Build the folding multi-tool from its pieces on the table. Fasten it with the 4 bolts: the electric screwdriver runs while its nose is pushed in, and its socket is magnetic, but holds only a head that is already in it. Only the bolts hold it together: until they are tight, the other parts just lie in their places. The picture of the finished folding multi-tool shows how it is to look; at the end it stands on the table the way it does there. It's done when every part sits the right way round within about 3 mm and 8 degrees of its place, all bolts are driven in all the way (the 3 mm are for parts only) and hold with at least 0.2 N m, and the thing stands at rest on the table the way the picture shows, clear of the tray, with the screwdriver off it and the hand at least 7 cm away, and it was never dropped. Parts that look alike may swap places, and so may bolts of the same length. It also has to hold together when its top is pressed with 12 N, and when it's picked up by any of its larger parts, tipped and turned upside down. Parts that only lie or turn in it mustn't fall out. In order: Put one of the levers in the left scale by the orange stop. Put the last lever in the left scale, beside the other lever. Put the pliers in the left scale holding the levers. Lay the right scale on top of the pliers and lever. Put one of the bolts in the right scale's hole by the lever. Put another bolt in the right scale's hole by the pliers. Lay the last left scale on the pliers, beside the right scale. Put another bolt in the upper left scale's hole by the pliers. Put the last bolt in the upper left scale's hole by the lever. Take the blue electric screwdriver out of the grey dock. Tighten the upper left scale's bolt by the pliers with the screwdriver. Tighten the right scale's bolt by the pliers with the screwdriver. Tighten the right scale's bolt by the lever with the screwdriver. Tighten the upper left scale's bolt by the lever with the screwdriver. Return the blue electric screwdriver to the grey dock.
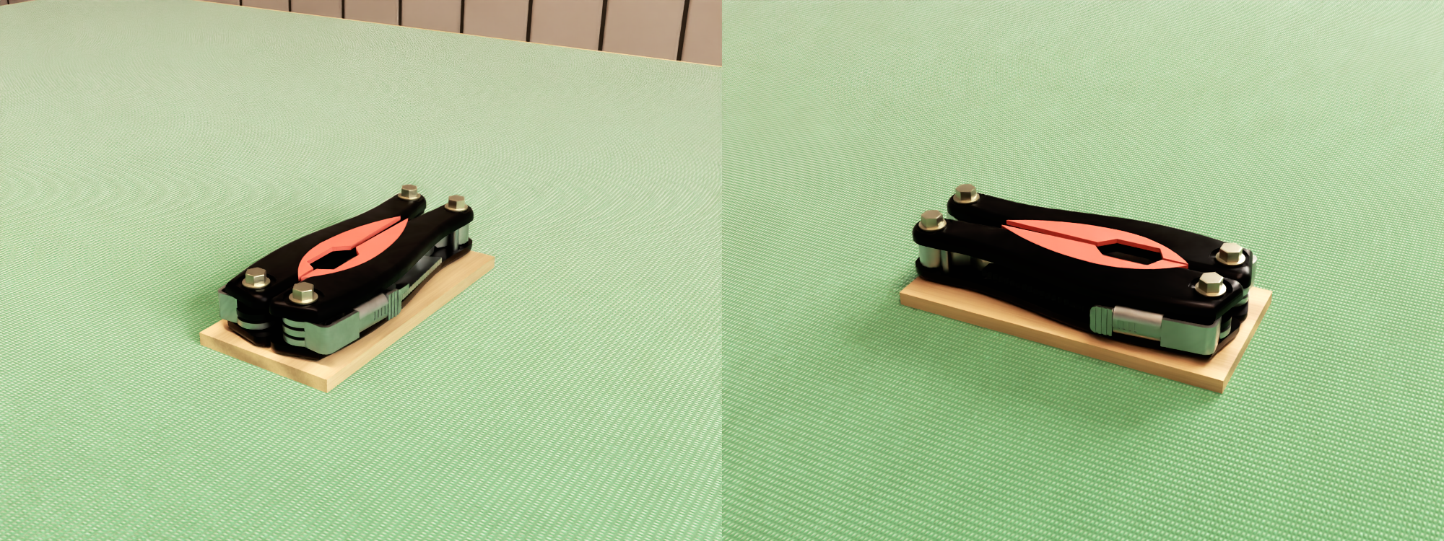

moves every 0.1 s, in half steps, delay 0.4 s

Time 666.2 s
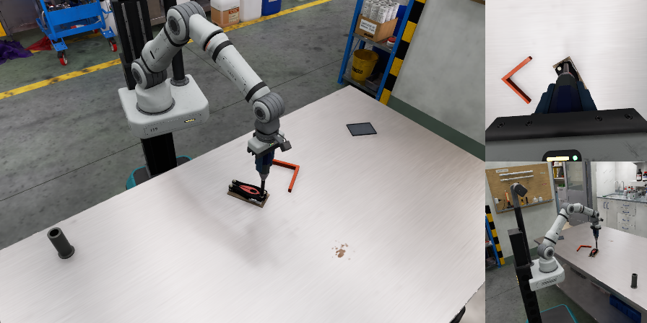C544 R520696449501600499423500436034e458603511

R500498500
hold
R500498500
hold
hold
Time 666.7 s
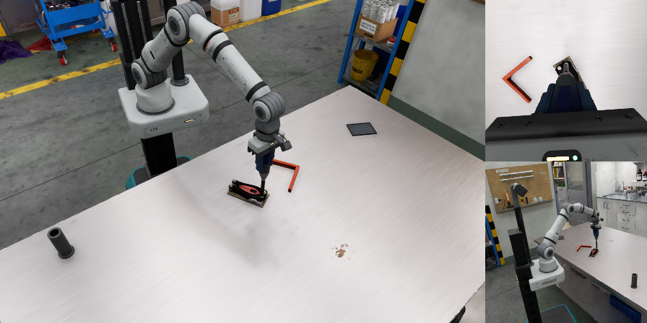C544 R520695449500600499423500436034e458603510

R500500500
R500504500
R500506500
R500508500
R498508501
R498508501
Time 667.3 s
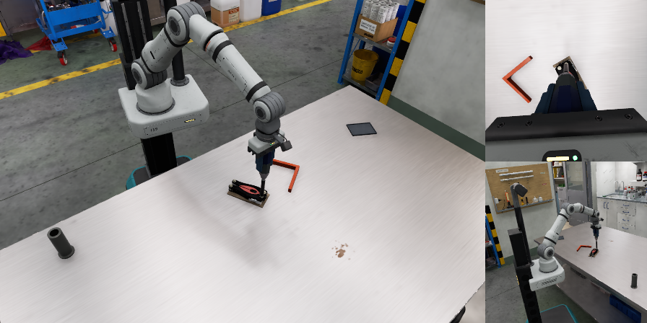C544 R520695449500600500423500436034e458603510

R498508501
R500510500
hold
hold
hold
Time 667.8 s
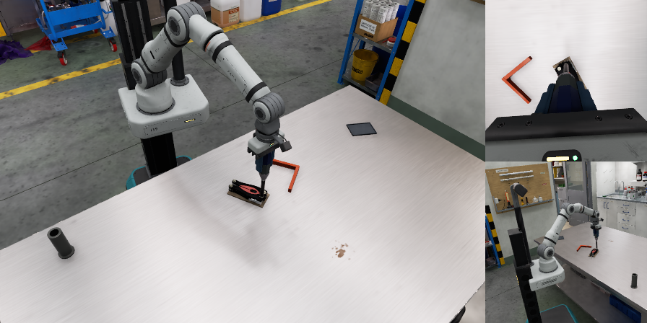C544 R520696449500600499423500436034e458603510

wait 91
R499506503
R499504503
R499502503
R499502503
R499502503
R499500503
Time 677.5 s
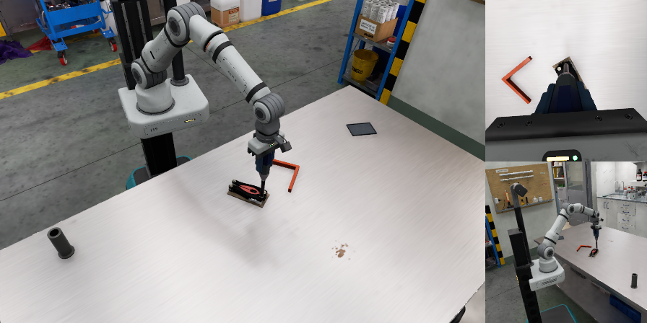C544 R520696449500600499423500436034e458604510

R499498503
hold
R499500503
R499498503
hold
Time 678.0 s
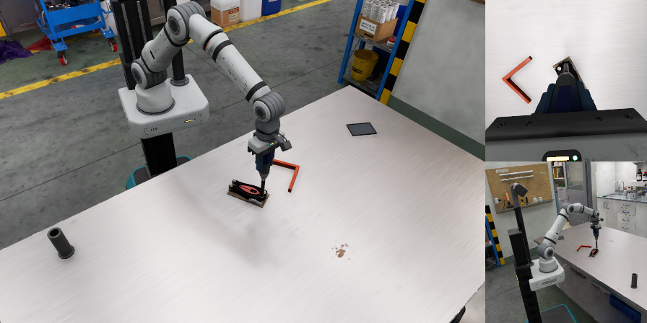C544 R520696449500600499423500436034e458603511

hold
R499500498
R499502498
R500504500
R498506501
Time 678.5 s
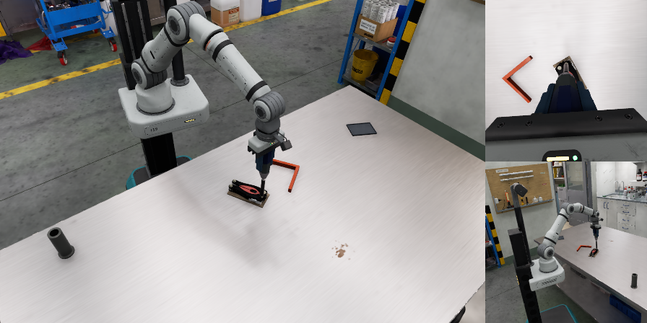C544 R520695449500600499423500436034e458603511

R498508501
R498510501
R498510501
R498510501
hold
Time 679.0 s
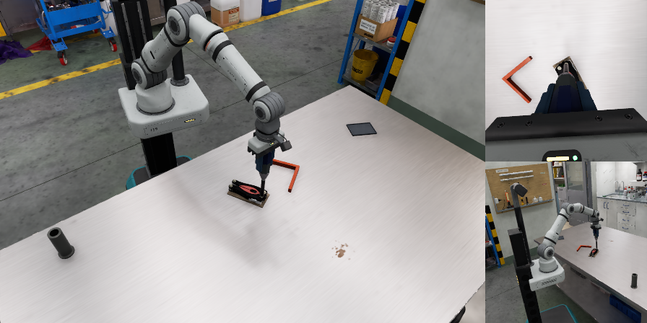C544 R520696449500600499423500436034e458603510

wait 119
R500506500
R500500500
R501494502
R499482503
R498466501
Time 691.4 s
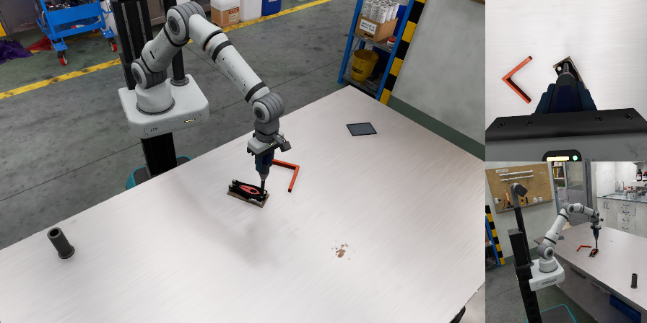C544 R520696449501600499423500436034e458603510

R501448497
R501442497
R502450499
R501462502
R499474503
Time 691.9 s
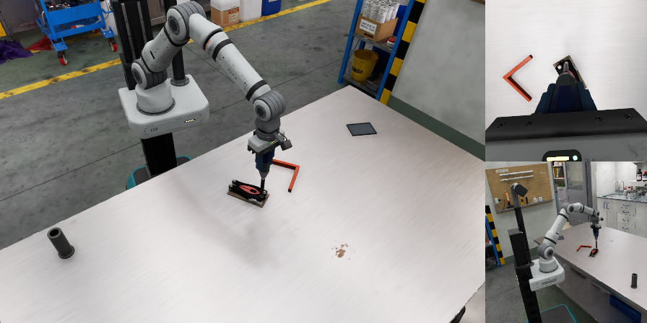C544 R520694449500600500423500436034e458603511

hold
hold
hold
hold
hold
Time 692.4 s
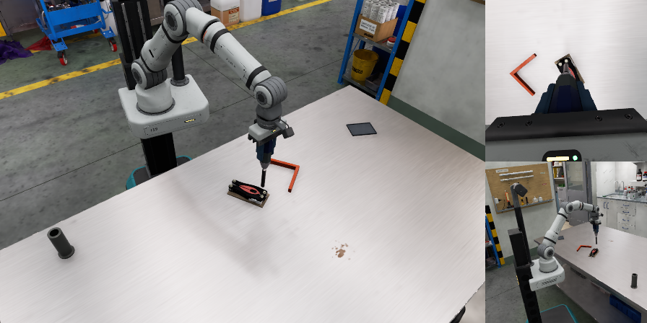C544 R520683449500600500423500436034e456600513

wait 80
R500502500
R500510500
R502526499
R503538498
R503542498
R503536501
R501524502
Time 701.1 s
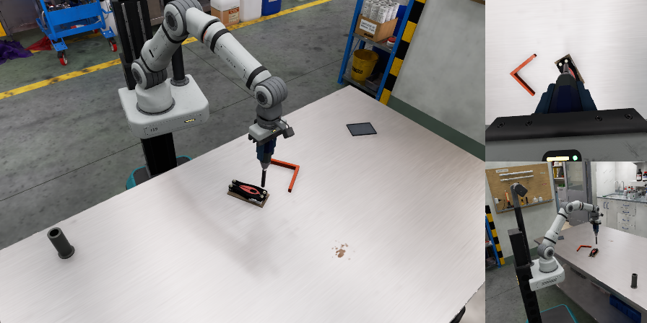C544 R520684449500600500423500436034e456601512

R499514503
R497508502
R496504501
R497502499
R498500501
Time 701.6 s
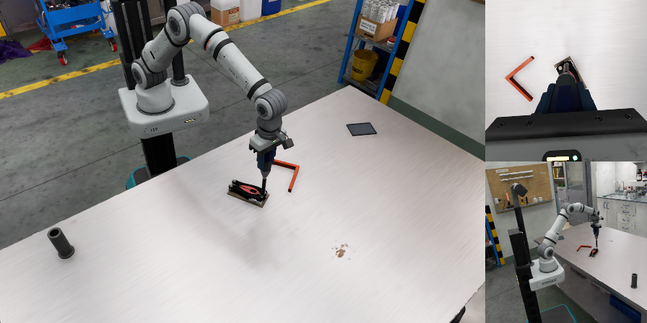C544 R521693449500600500423500436034e458604510

R499500503
R501502502
hold
hold
hold
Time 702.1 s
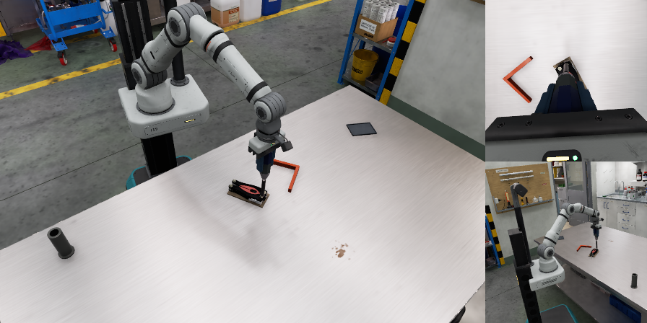C544 R521695449500600500423500436034e459604510

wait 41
R500500500
hold
R499500503
hold
R498500504
hold
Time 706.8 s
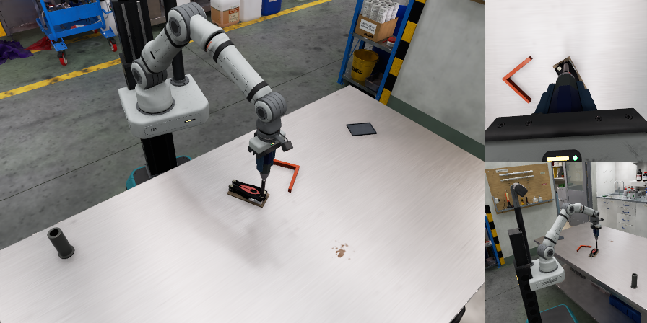C544 R521695449500600499423499436034e459604510

R498500504
hold
hold
R501502504
hold
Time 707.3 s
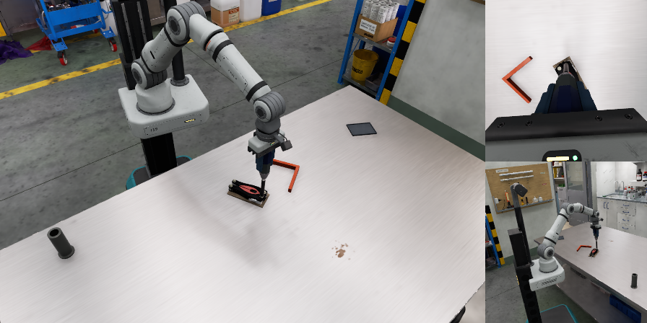C544 R520695449500600499423499436034e458603511

hold
hold
hold
hold
hold
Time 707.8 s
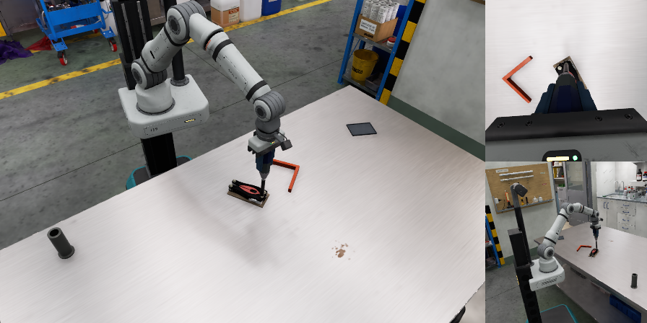C544 R520695449500600499423499436034e458603511

hold
hold
hold
hold
hold
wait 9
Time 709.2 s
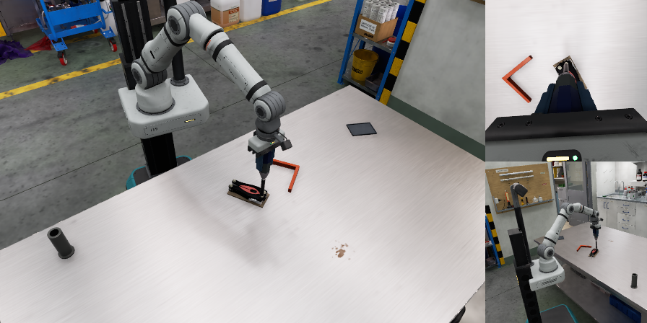C544 R520695450500600499423499436034e458603511

R500500500
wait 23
R500500500
R500496500
R499492498
R501490497
R500490493
R502492484
R500496478
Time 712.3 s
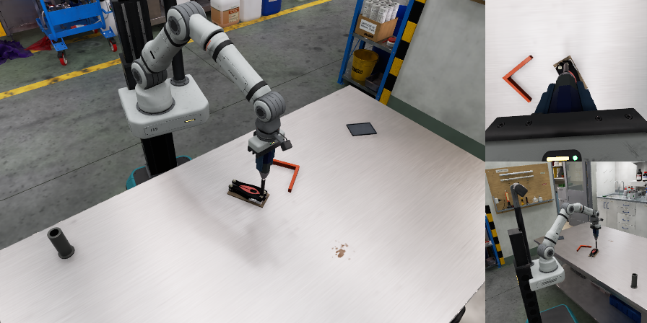C544 R521695450500600500423500436034e458603511

R502502482
R502508489
R502510496
R499510498
R498508501
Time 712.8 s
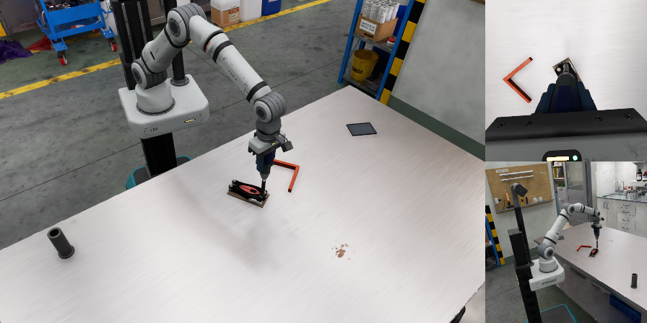C544 R521694447500600500423500436034e459604509

R498506501
hold
hold
hold
hold
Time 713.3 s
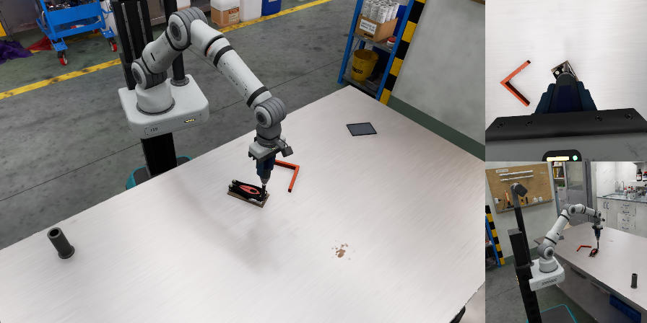C544 R521697445500600500423500436034e459606508

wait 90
R500494500
R501490502
R501484502
R499478503
R498478508
R498484516
R496490519
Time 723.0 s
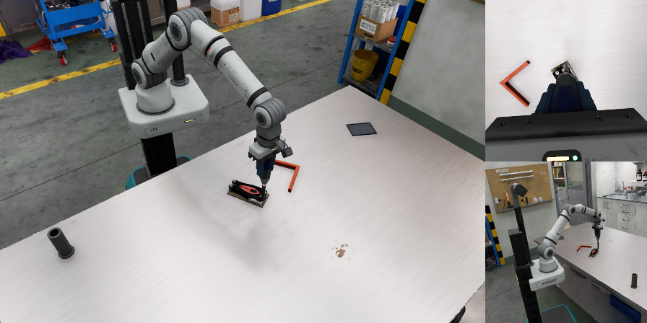C544 R521698445500600500423500436034e459606508

R497494517
R498494511
hold
hold
hold
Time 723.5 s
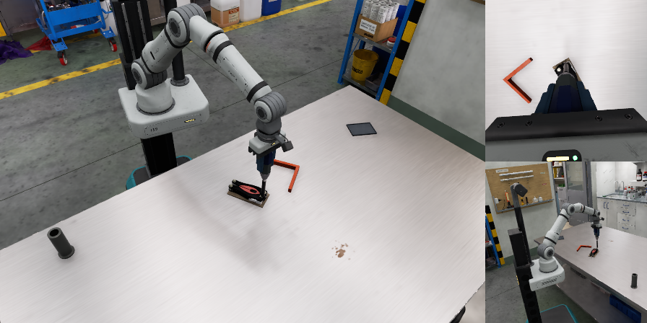C544 R521694448500600500423500436034e458604510

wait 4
R498498501
R498500501
R498502501
R500504500
R500504500
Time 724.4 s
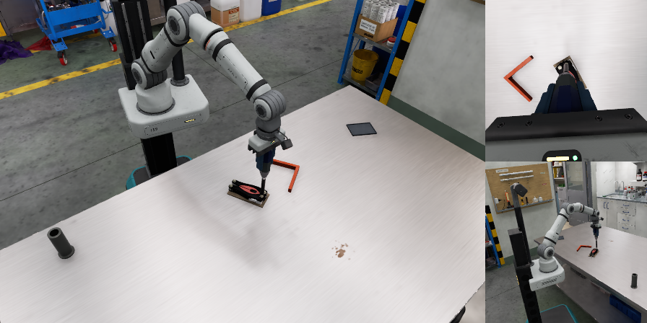C544 R521694449500600500423500436034e458603511

R500502500
R498502501
R498502501
R498502501
R500502500
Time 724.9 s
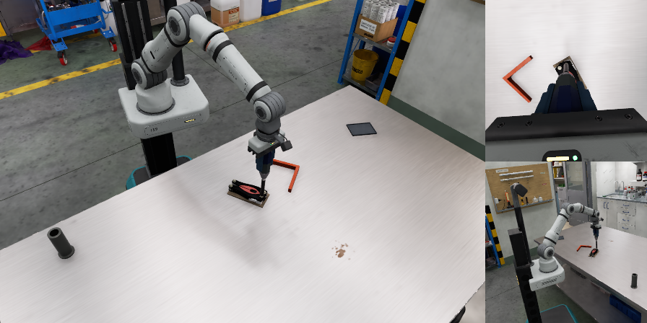C544 R521695449500600500423500436034e458603510

R500502500
R500502500
R501502502
hold
hold
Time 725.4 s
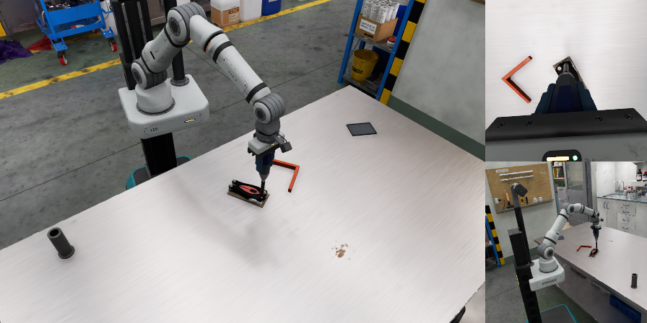C544 R520696449500600500423500436034e458604510

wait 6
R500506500
R500510500
R500516500
R500516500
R500518500
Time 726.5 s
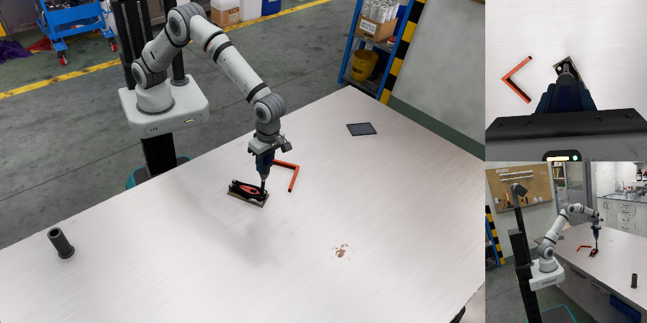C544 R520697449500600500423500436034e459604510

R500520500
R500522500
hold
R502524499
hold
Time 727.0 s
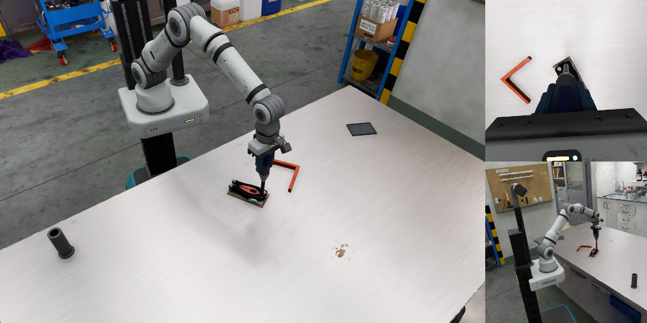C544 R520698449500600500423500436034e459604510

hold
R503524501
hold
R500524500
R500524500
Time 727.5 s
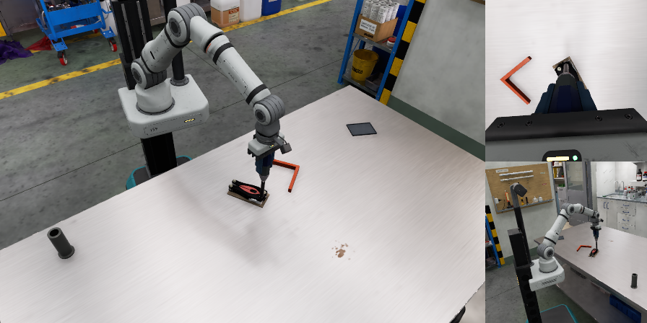C544 R520698449500600500423500436034e459604510

hold
R502526499
hold
hold
hold
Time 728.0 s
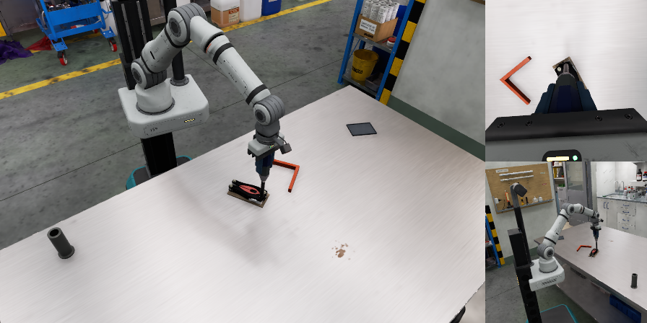C544 R520698449500600499423500436034e459604510

hold
R500524500
R500524500
hold
R502526499
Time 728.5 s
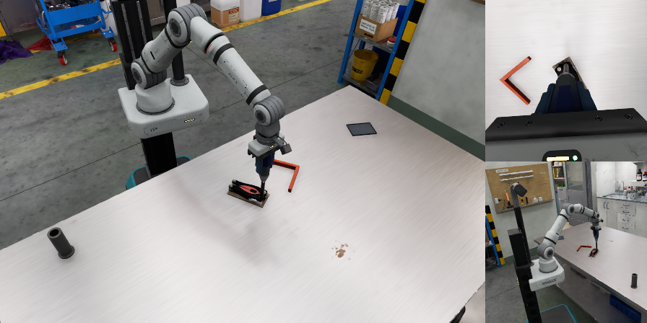C544 R520699449500600499423500436034e459605510

hold
hold
hold
hold
R500526500
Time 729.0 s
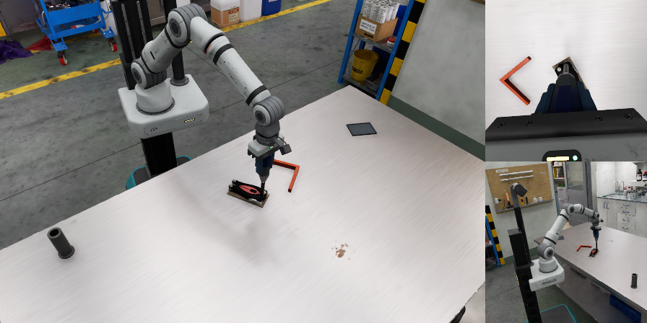C544 R520699449500600500423500436034e459605509

hold
hold
hold
hold
hold
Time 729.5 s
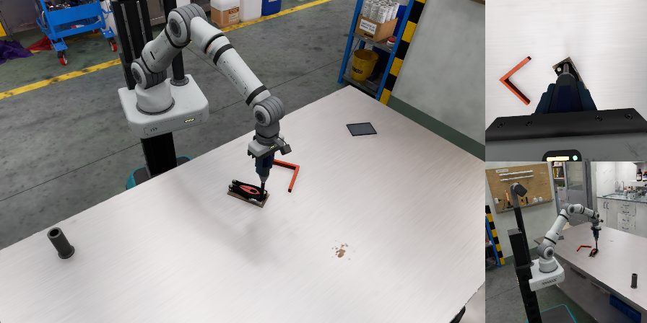C544 R520699449500600499424500436034e459605509

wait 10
R500526500
R498526501
R497526502
hold
hold
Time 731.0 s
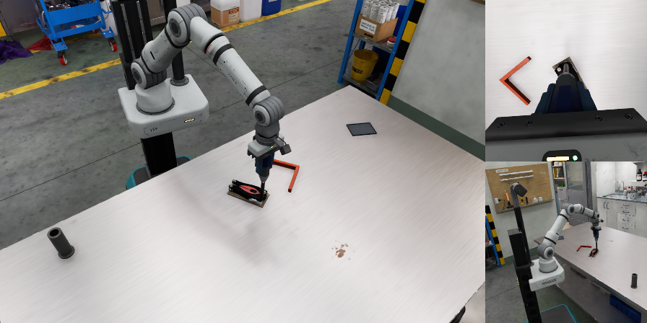C544 R520699449500600499423500436034e459605509

hold
hold
hold
hold
hold
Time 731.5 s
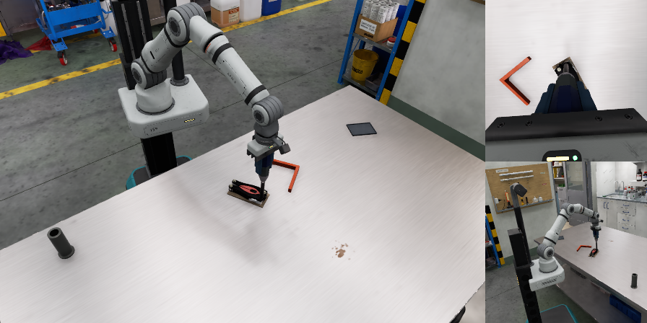C544 R520699449501600499424500436034e459604510

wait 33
R496456501
R493344500
R491310504
R492374506
hold
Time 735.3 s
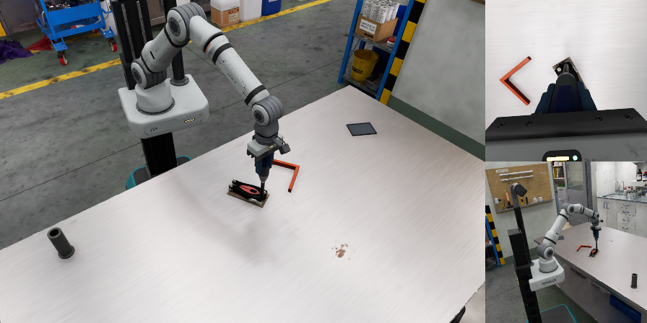C544 R520699449501600499423500436034e459604510

hold
hold
hold
hold
hold
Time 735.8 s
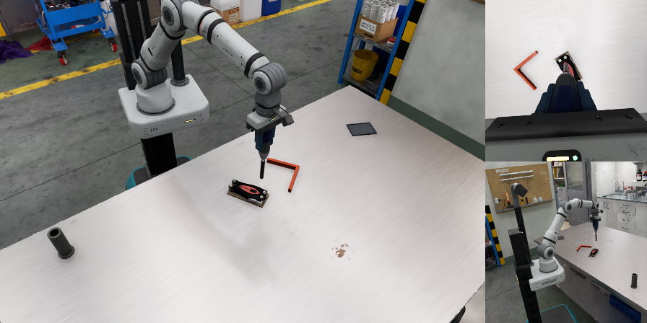C544 R519674449500600500423500436034e454598514

hold
hold
hold
hold
hold
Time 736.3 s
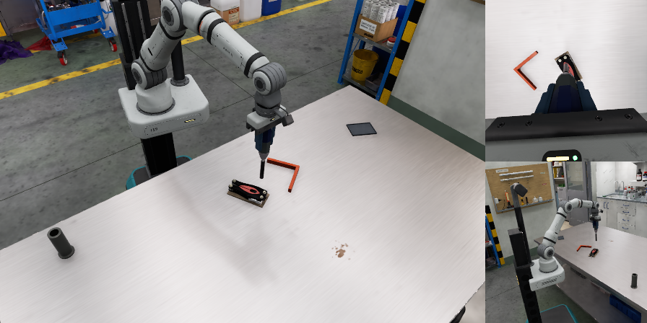C544 R519673450500600500423500436034e454598514

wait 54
R497496499500502500500
R489492498500504500500
R476488492500508500500
R459482486501514502500
R442478479501520502500
R425472471501526502500
R411468468501530502500
R403470467502534503500
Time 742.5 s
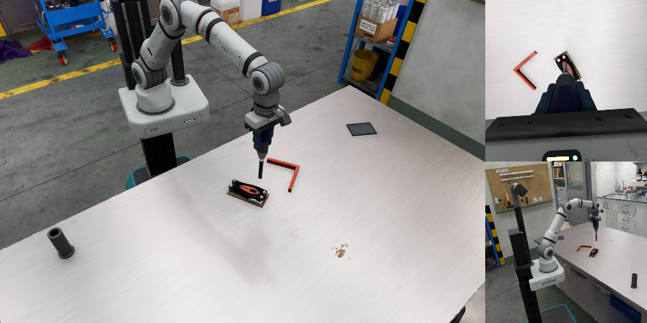C544 R517672449500600500422500438034e452597514

R400476466502536503500
R399478465502536503500
R398476463502536503500
R398478463503536501500
R399482462501536502500
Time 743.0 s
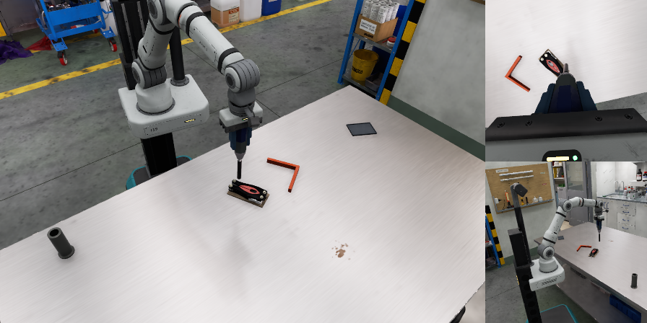C544 R498667442499600502409499458034e443593514

R398484463501536502500
R397482466501538502500
R397484468501538502500
R395488470501538502500
R394492468499536503500
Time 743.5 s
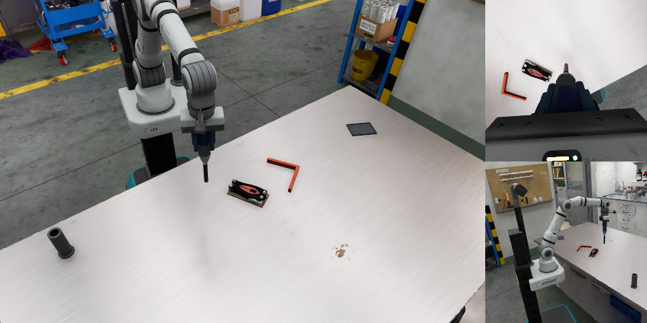C544 R472662432498600504401499488034e432590512

R393494466499536503500
R396494464501538502500
R399494465501538502500
R398494463499536503500
R394494465498536501500
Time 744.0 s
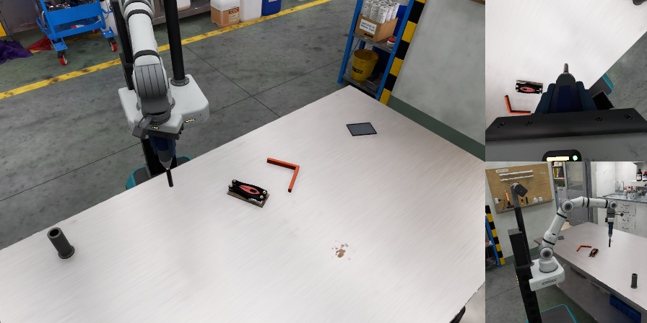C544 R449659424499600506402498518034e422589509

R396496464498536501500
R395500462498536501500
R398504463497534502500
R394506465497534502500
R396508467497534502500
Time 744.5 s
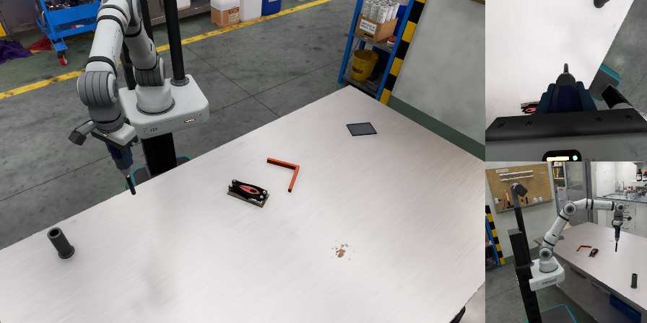C544 R420659414500600506414496551034e413592503

R394512465497534502500
R398514463496532501500
R400514463496530501500
R413520467496526501500
R428524472497522502500
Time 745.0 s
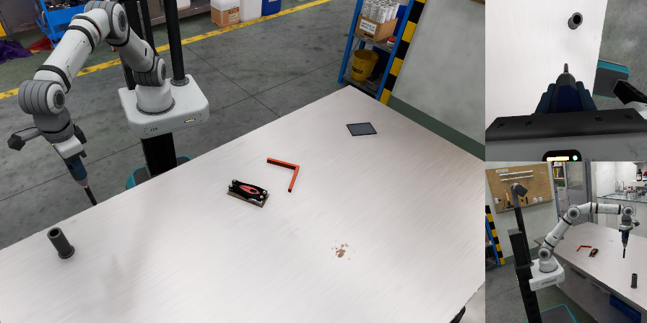C544 R396660406500600505431497572034e402599495

R449526481497516502500
R466524489497510502500
R483518497
R496510501
R499502503500500500500
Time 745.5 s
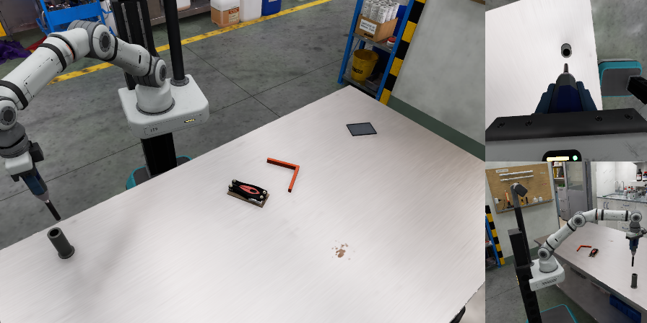C544 R371665396500600501454499589034e391609486

hold
hold
hold
hold
hold
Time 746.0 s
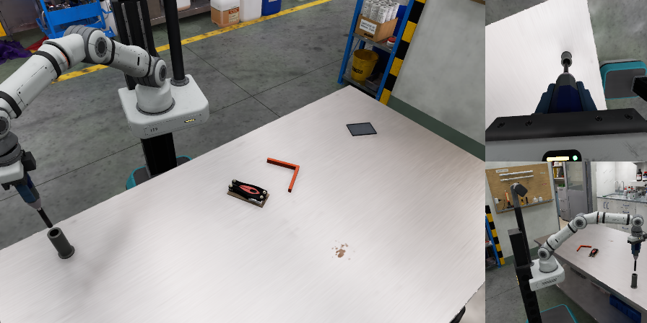C544 R366670394500600500458500591034e389611485

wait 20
R500502500
R500510500
R498524501
R499536503
R498550501
R500560500
R500570500
R501574502
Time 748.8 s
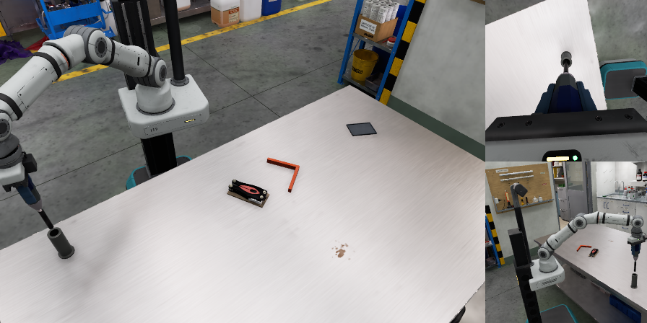C544 R366673394500600500458500591034e389611485

R501572502
R500566500
R500554500
R501538502
R501522502
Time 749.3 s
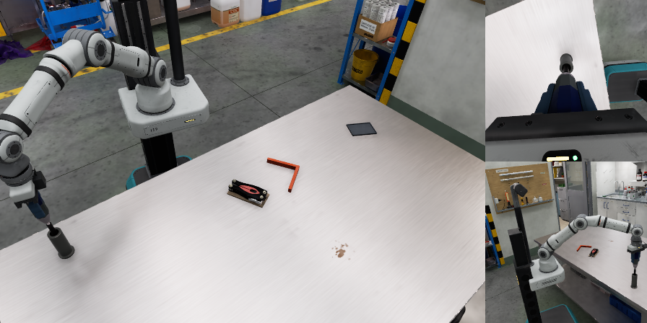C544 R366689395500600500458500591034e388613483

R501512502
R500508500
R500504500
R500502500
hold
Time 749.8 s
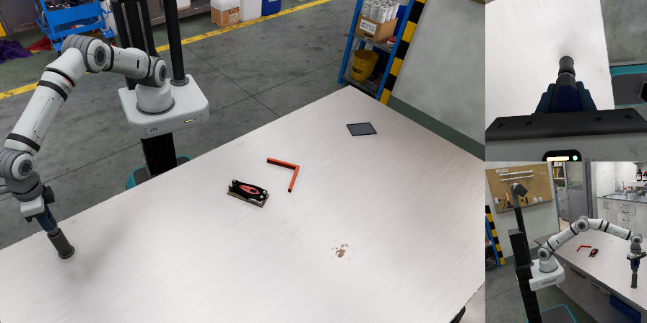C544 R366702395500600500458500591034e388616481

hold
hold
hold
R503500501499500498518
hold
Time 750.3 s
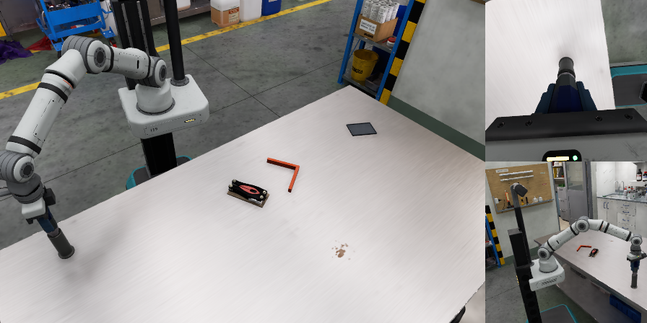C544 R366703395499600500458500591034e388617481

hold
R500500500
hold
hold
hold
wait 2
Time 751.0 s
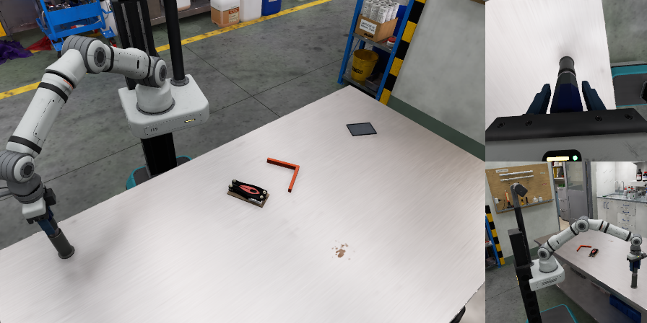C544 R366704394500600500458500591052e388617481

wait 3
R500496500
R500486500
R500472500
R500450500
R500432500
R500416500
R500414500
R499414498
